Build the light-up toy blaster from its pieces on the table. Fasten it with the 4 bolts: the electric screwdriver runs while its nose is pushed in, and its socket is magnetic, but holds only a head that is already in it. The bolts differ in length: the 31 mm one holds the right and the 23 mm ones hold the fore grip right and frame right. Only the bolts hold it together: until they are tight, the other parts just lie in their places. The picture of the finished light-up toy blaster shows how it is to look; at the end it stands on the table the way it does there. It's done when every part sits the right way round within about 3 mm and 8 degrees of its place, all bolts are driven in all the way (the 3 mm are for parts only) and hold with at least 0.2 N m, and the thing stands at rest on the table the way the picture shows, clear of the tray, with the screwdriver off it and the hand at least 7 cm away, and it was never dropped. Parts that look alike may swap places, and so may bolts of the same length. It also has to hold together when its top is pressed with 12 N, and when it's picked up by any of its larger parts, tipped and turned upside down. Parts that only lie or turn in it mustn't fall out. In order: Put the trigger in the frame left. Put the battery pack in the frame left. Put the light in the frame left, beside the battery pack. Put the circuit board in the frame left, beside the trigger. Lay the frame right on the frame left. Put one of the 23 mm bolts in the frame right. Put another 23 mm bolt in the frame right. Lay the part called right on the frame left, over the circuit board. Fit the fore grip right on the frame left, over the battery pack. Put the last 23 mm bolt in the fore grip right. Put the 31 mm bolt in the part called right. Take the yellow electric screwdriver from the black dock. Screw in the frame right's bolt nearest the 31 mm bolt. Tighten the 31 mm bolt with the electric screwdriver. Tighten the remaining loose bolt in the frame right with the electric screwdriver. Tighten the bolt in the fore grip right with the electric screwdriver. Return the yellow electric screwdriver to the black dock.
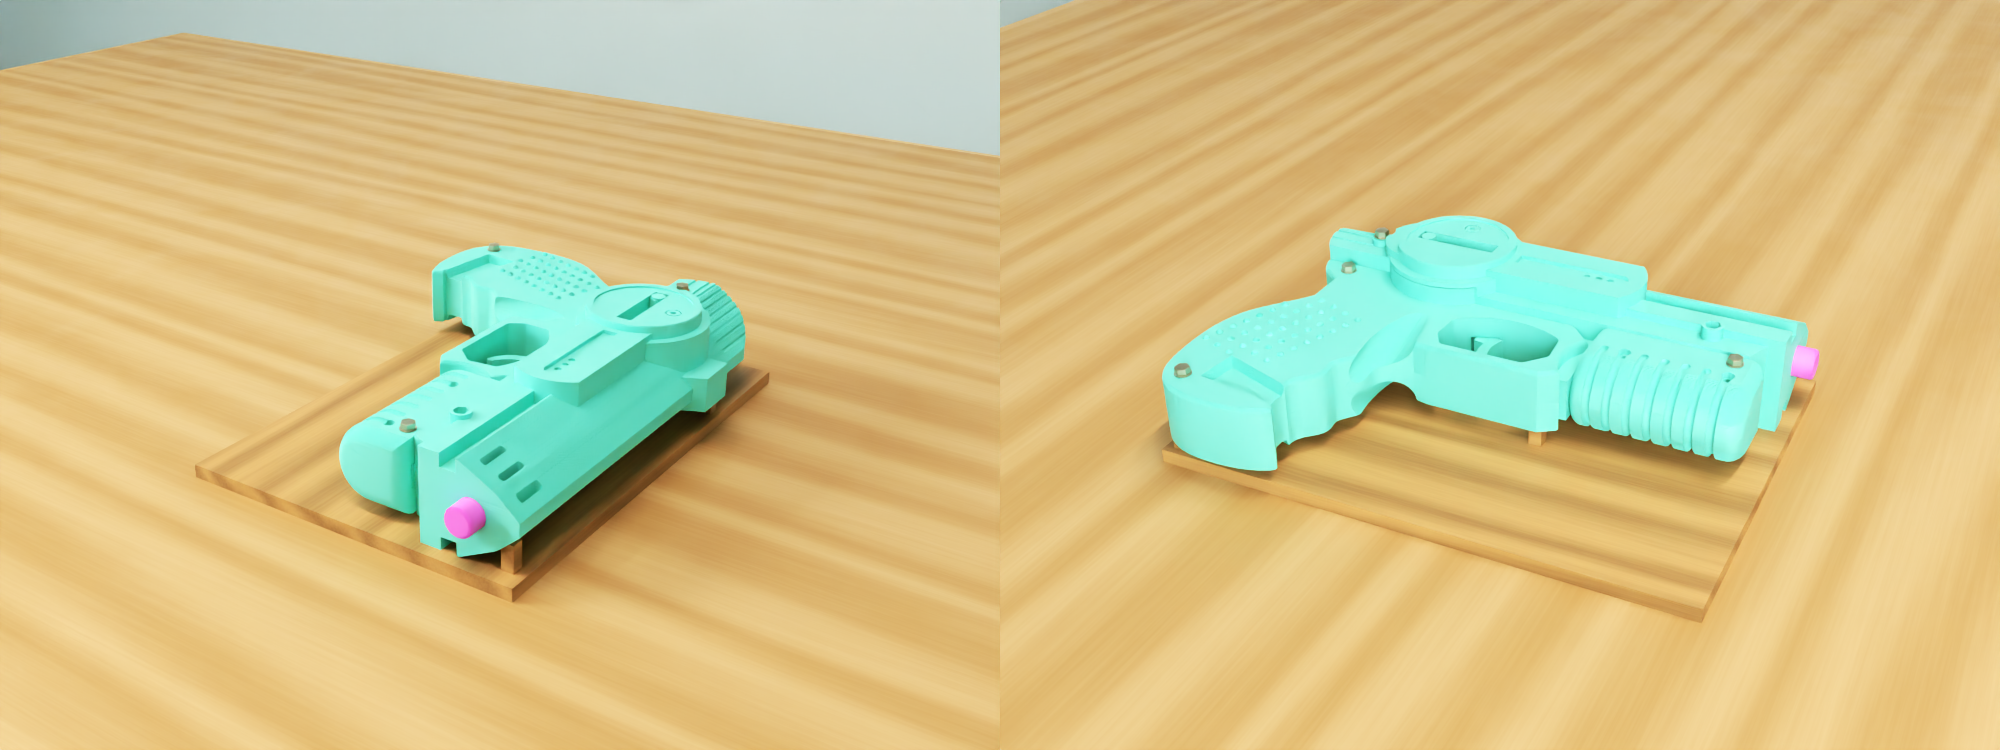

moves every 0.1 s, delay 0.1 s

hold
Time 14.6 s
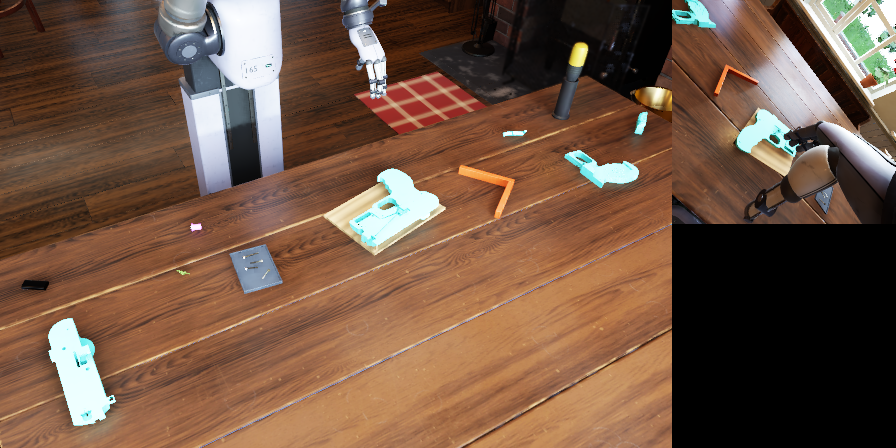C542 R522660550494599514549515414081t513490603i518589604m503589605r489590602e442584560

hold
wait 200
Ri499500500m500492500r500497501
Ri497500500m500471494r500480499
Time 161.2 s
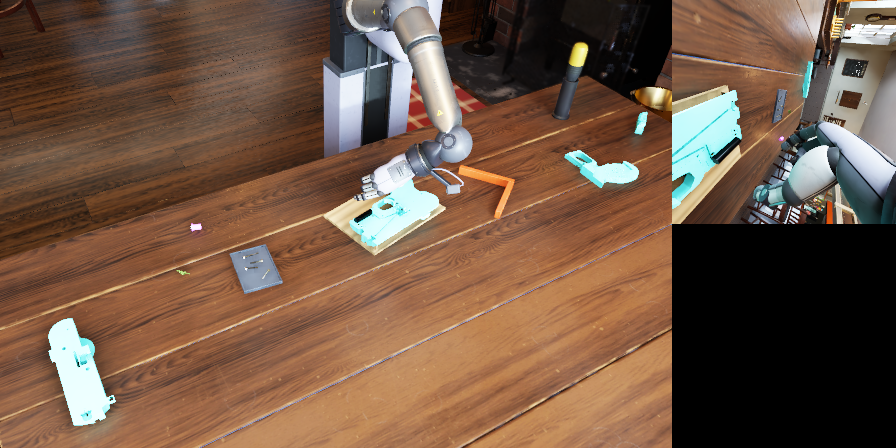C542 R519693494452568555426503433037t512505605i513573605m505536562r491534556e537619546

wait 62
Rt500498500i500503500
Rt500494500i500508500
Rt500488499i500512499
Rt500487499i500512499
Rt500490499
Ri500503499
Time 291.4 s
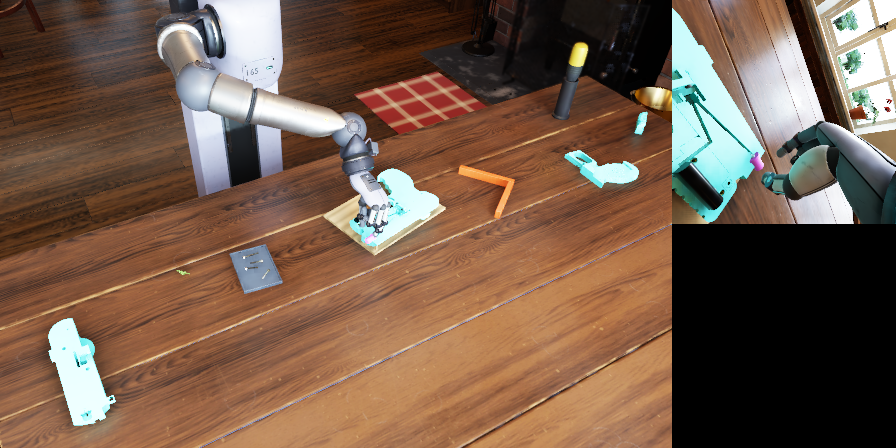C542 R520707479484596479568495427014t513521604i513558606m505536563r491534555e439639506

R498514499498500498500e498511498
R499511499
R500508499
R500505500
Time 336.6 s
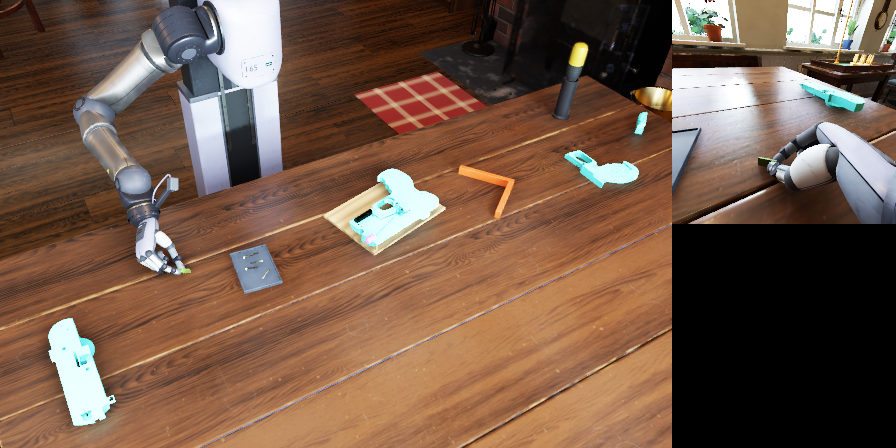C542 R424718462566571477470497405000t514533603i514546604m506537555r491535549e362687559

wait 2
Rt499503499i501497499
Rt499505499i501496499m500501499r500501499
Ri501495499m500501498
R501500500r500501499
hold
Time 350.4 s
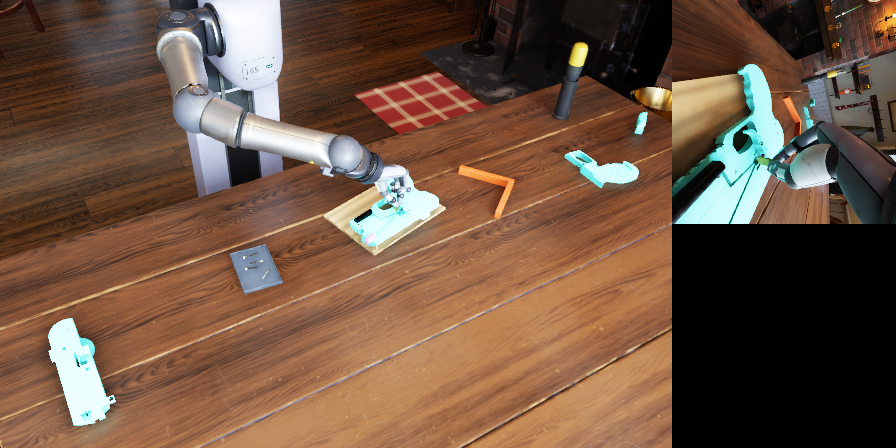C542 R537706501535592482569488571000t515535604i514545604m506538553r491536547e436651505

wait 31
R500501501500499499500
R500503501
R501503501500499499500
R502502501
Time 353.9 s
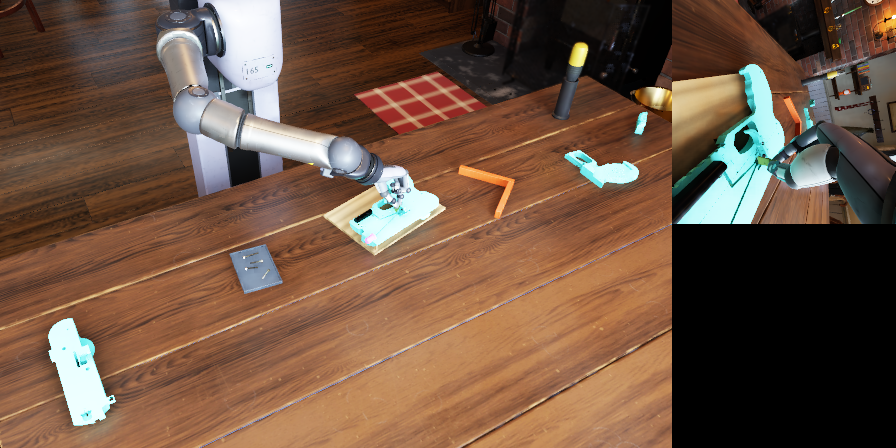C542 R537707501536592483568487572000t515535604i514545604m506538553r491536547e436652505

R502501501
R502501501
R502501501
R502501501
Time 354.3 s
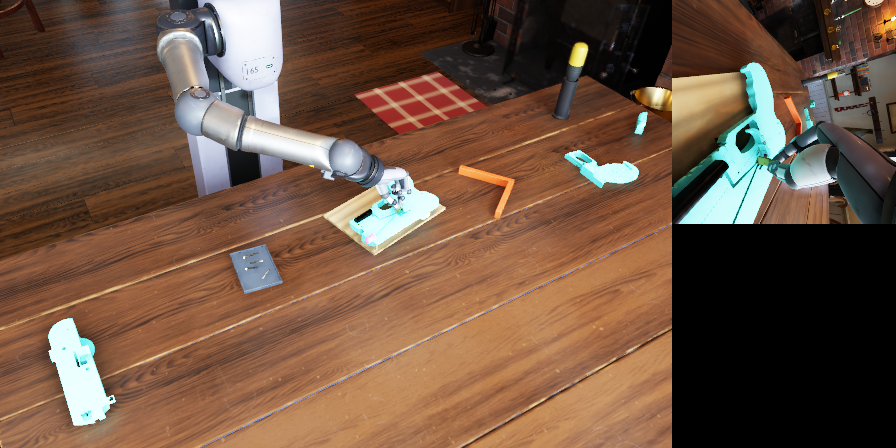C542 R537707501536592483568487572000t515535604i514545604m506538553r491536547e437652505

R502501501
R502500500
R502500501
R502500501
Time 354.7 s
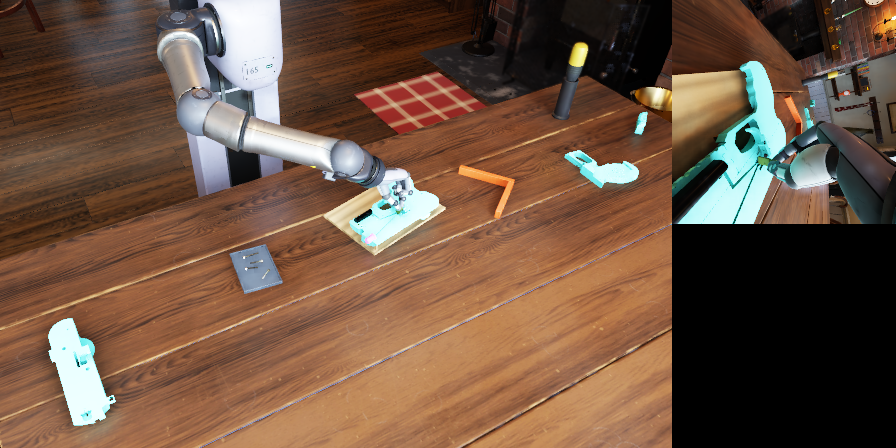C542 R538708501536592483568487572000t515535604i514545604m506538553r491536547e437653505

R502500501
hold
R502499501
hold
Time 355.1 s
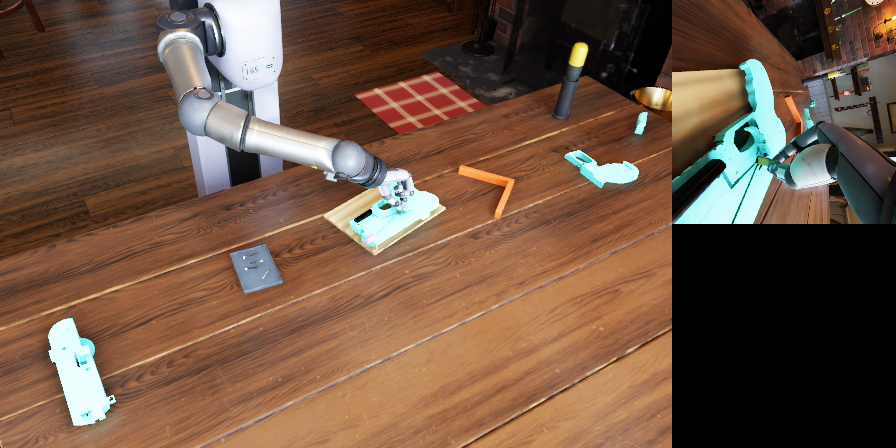C542 R539708500536592483568487572000t515535604i514545604m506538553r491536547e438653505

hold
R500499500
R499499500
R499499500
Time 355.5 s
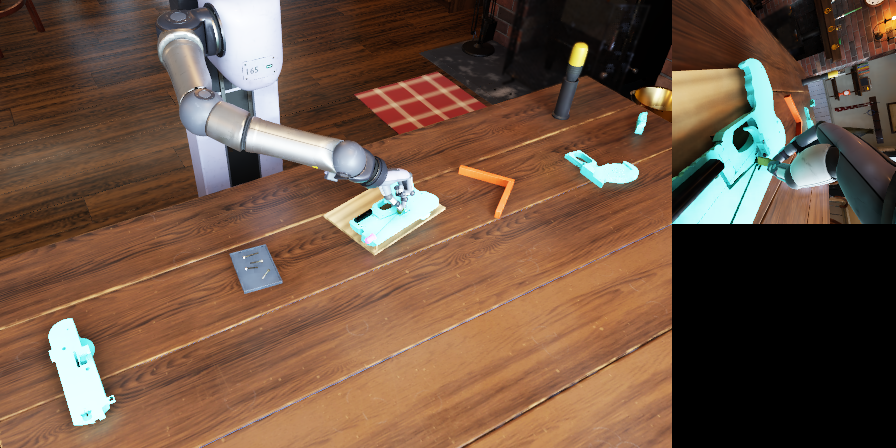C542 R539708500536592483568487572000t515535604i514545604m506538553r491536547e439653506

R499499500t500506498
hold
hold
hold
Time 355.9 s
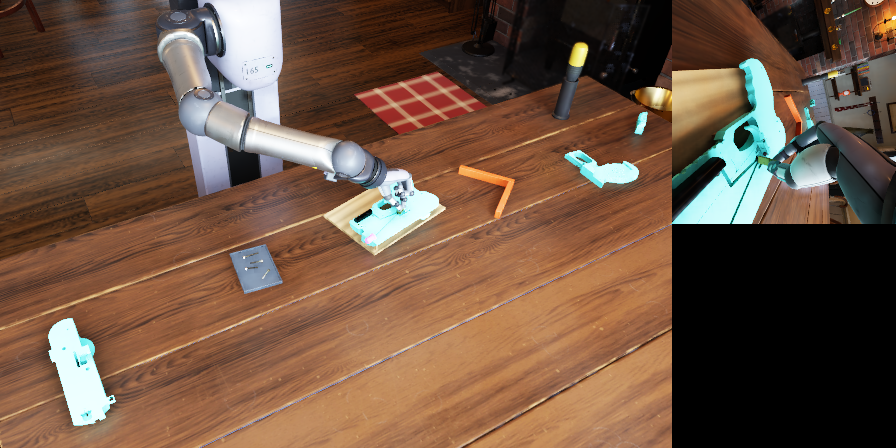C542 R539708500536592483568487572000t515535604i514545604m506538553r491536547e438653505

hold
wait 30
R499499501498500499500
R498500503495500495500
R497500503492500491500
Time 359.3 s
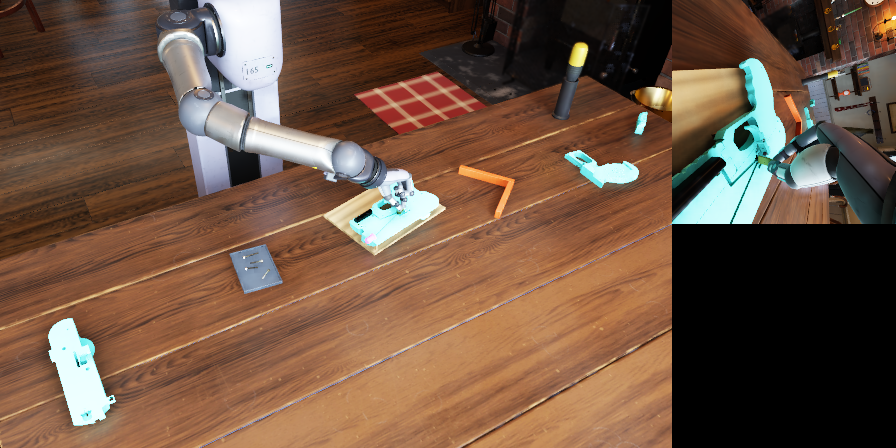C542 R539708500537591482568487572000t515535604i514545604m506538553r491536547e438653505

R497501504491500491500
R498501504492500492500
R498500504493500493500
R498500503493500493500
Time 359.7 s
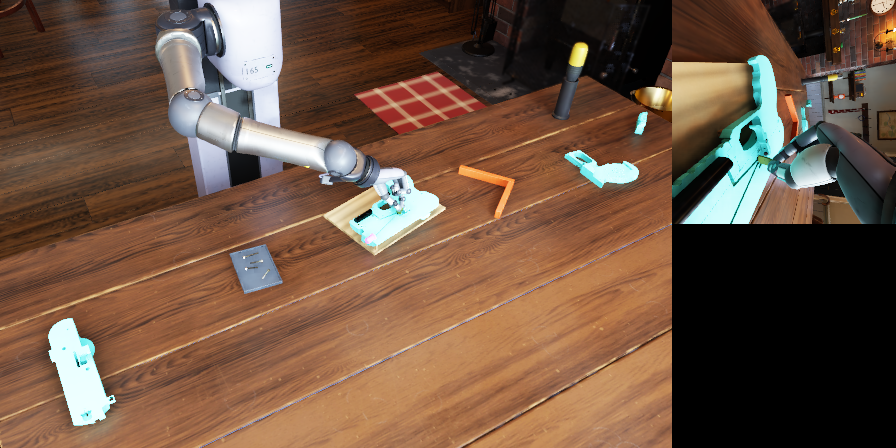C542 R538708501545585474567487573000t515535603i514545604m506538553r491536547e433653504

R498500503493500494500
R499501503493500494500
R499501503493500494500
R499501503495500495500
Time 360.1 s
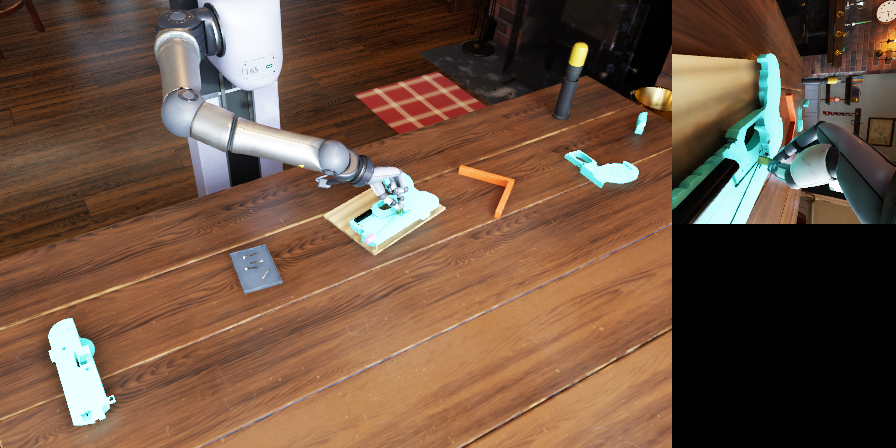C542 R538708501552579467566488574000t515535604i514545604m506538553r491536547e430652503

R499502503
R499503502500500500500
hold
R500503501500500500500
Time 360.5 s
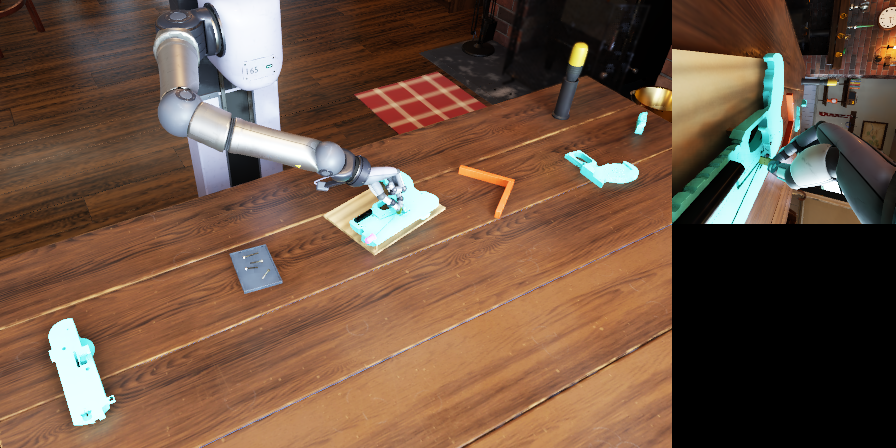C542 R538709502555575463565489575000t515535604i514545604m506538553r491536547e429652503

R500503502498500499500
R499503502496500497500
R499503503496500496500
R499502503496500496500
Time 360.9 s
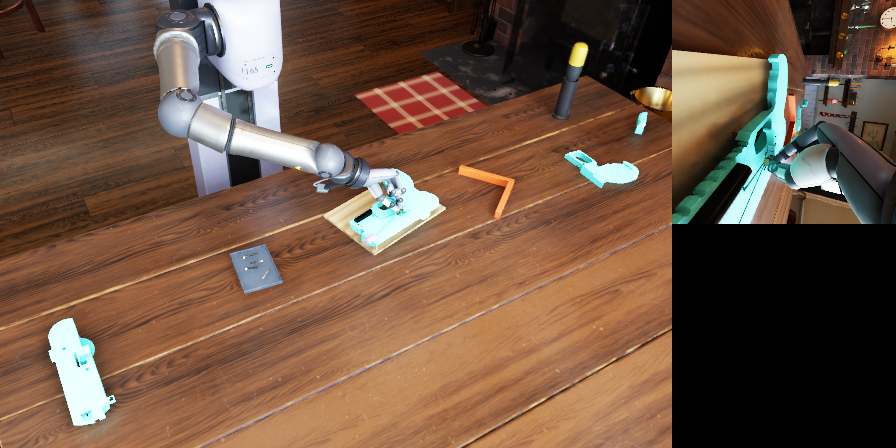C542 R537710502556574462565489575000t515535604i514545604m506538553r491536547e429652503

R499502502
hold
hold
Ri501496499
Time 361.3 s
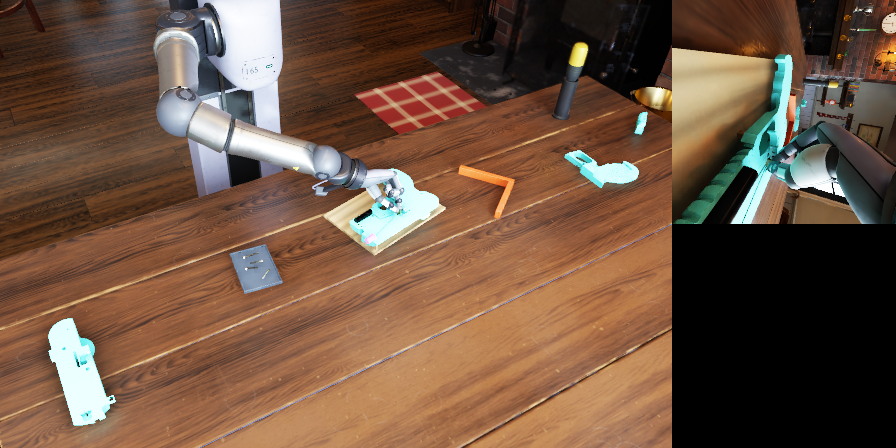C542 R537711502558571460565489575000t514535604i514545604m506538553r491536547e429652503

hold
Rt501506497i501495498
hold
Ri500494498
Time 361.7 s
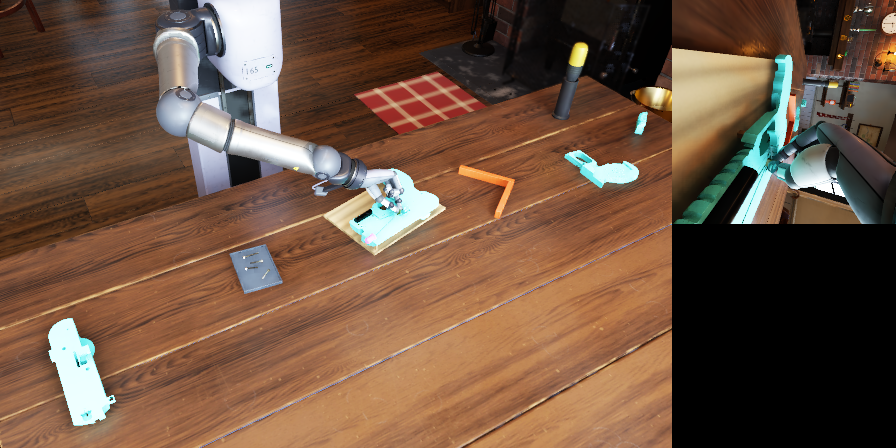C542 R537711502558571460565489575000t514535603i514545605m506538553r491536547e429652503

hold
hold
hold
hold
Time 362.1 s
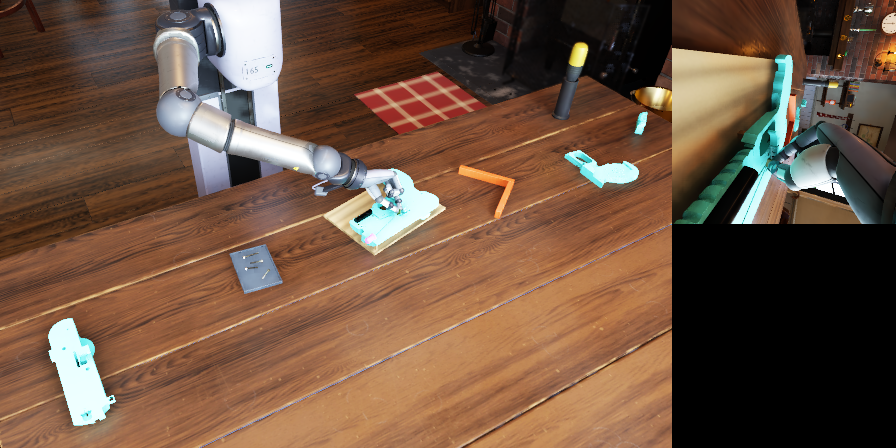C542 R537711502558571460565489575000t514535603i514545605m506538552r491536547e429652503

hold
hold
hold
hold
hold
Rt501506498
hold
hold
hold
hold
hold
hold
hold
hold
hold
hold
hold
hold
hold
Ri501494498
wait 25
Rt500506499
hold
Rt501506498
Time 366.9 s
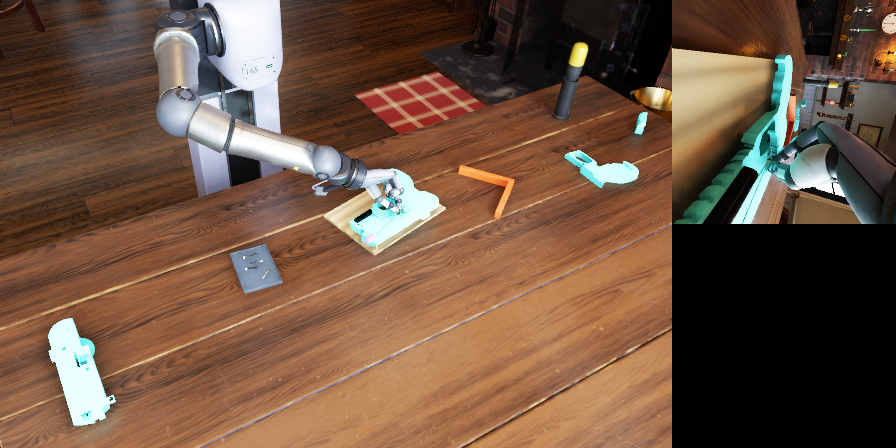C542 R537711502558571460565489575000t514535604i514545605m506538552r491536547e429652503

Ri501493498
Ri501492497
Rt501505498i501494497
Rt500503499i500498499
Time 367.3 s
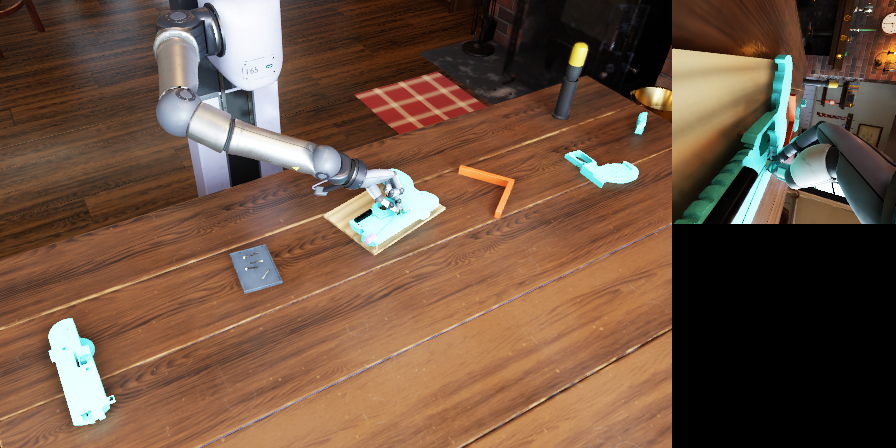C542 R537711502558571460565489575000t514535604i514544605m506538552r491536547e429652503

Rt499500500i500501500
Rt500498500i500502500
Rt500497500i499503500
Rt500496500i499504500
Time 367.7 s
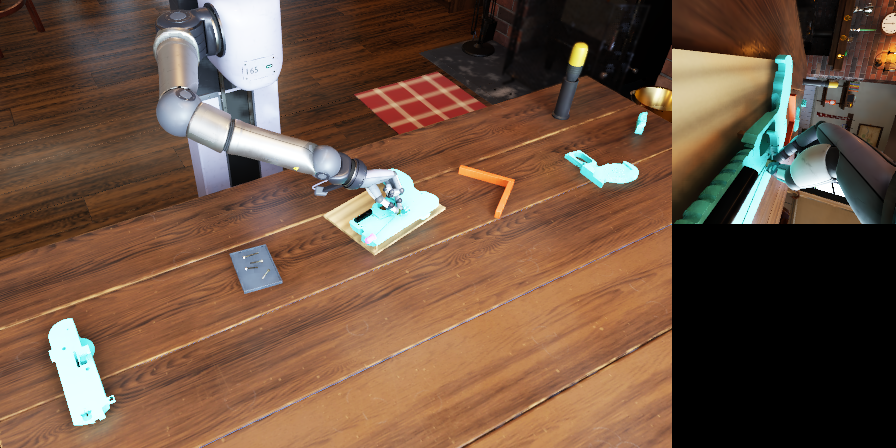C542 R537711502558571460565489575000t514533604i514546605m506538552r491536547e429652503

hold
Rt500497500i500503500m500499502r500499502
Rt500497500i500503500m500500504r500499504
Rt499497501m500498505r500499504
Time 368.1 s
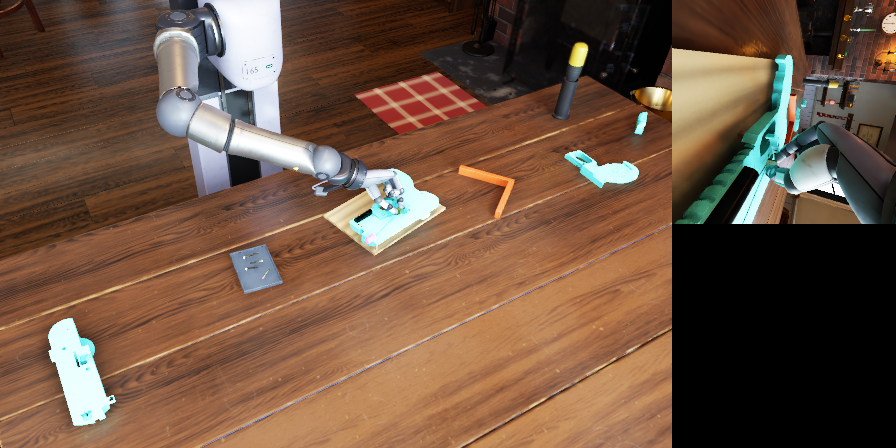C542 R537711502558571460565489575002t514529604i513550605m506537554r491535548e429652503

Rm499499506r500499505
Ri499501501m499500504r500499504
Rt500499500m500501504r500499504
Rm500500502
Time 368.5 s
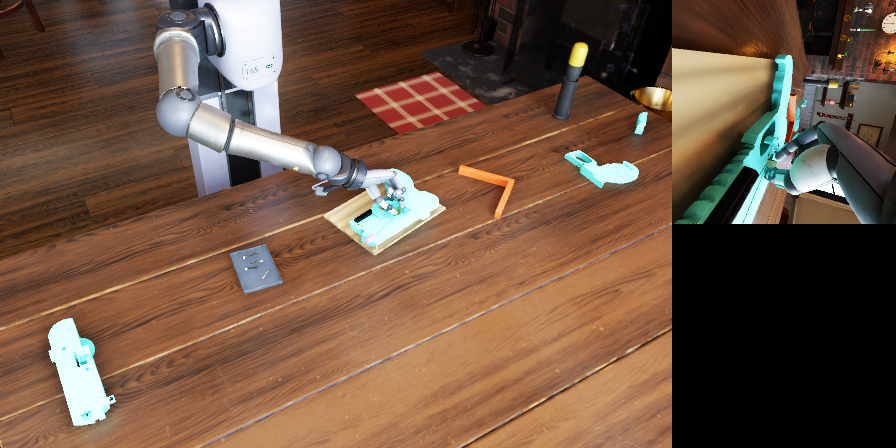C542 R537711502558571460565489575005t513527605i513553605m505536560r491534554e429652503

Rm500500502
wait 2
R500498501
R500494501
R500488501
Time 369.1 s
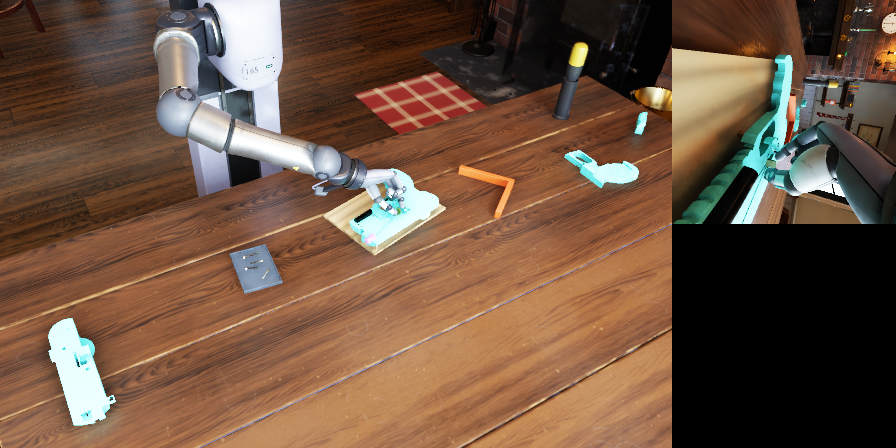C542 R537711502558571460565489575006t513526605i513553606m505536562r491534555e429652503

R499482500
R498477500e495485499
R496470501
R495465502e491476499
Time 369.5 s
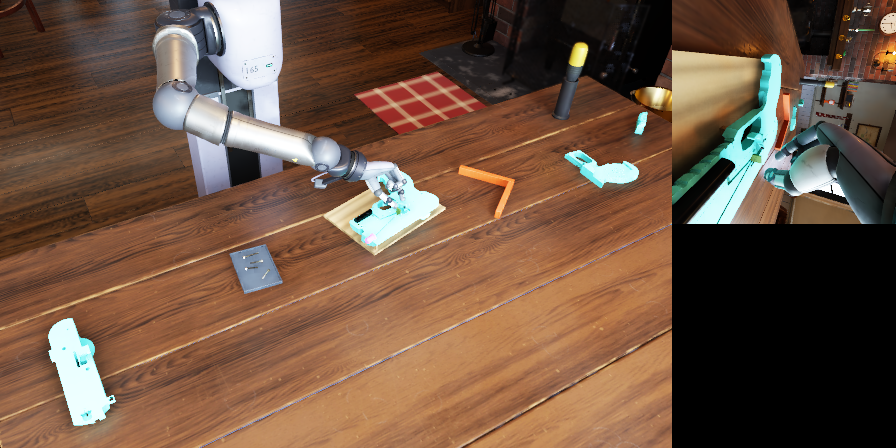C542 R537704502558571460565489575006t513526605i513553606m505536562r491534555e428648503

R494466503
R495469502
R496475502
R497482502
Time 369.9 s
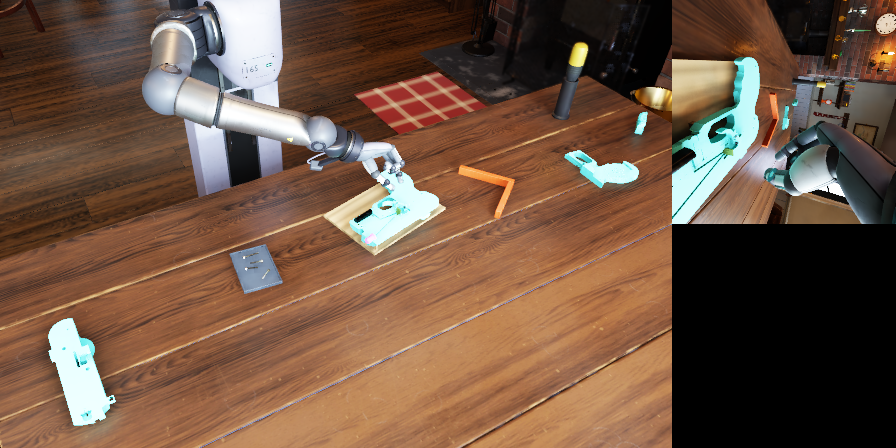C542 R535693502558570460565489575006t513526605i513553606m505536562r491534555e425639502

hold
R500495501
Re499503500
hold
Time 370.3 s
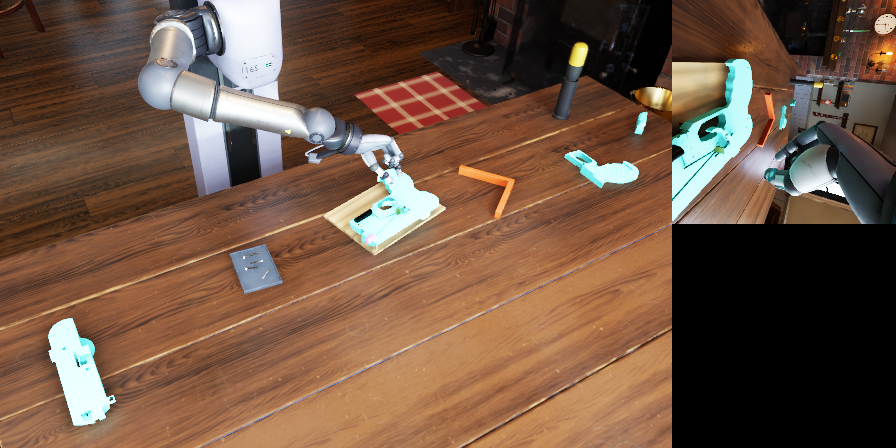C542 R534689503558571460565489575006t513526605i513553606m505536562r491534555e423636502

hold
R500499501
hold
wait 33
R499500501501501502500t500505500i501494500
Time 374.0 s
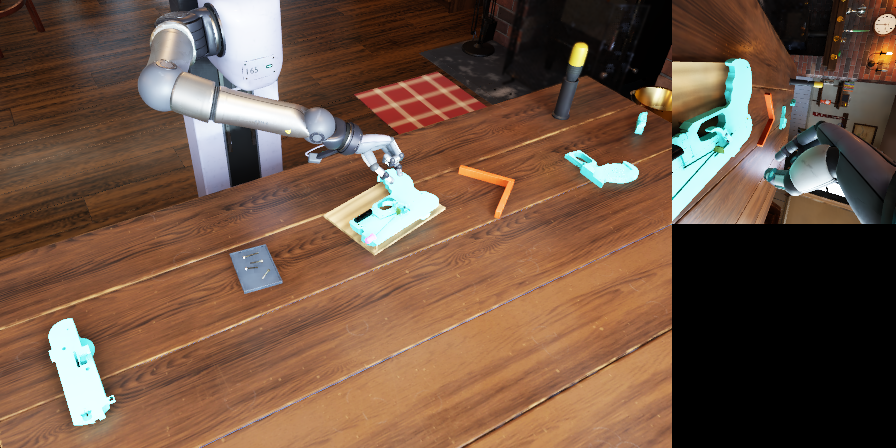C542 R534689502558571460565489575006t513526605i513553606m505536562r491534555e423637502

R497502500503502504500
R495505499506504508500t500505500i501493500
R493507498509505511500t500505500i501493499
R491509498511506513500t500505500
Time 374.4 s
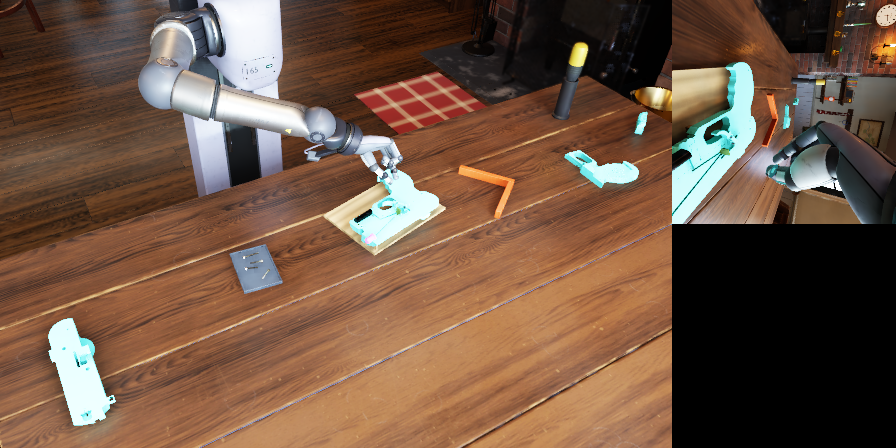C542 R533691502553576462568490573000t513531605i514547606m505536562r491534555e423636503

R490510498512507514500t499505500
R490510498513508515500t500503499i501496499
R490510498514508515500t500508497i501491497m500500499r500500499
R490510498514508515500t501513494i502485494m500500497r500500497
